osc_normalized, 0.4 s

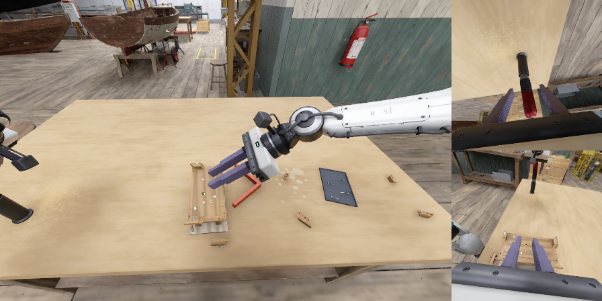R 420 20 909, -4 79 -62, 100 4 -1, 30. L 398 589 940, 0 71 -71, -100 0 1, 70. Base. Camera 153 -3 1260, 73 -2 -68, -3 -100 0

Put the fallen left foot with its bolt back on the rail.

[-0.242, -0.047, -0.053, -0.427, -0.015, -0.005, 0.53, 0.000, 0.000, 0.000, 0.000, 0.000, 0.000, -0.09, 0.000, 0.000, 0.000]
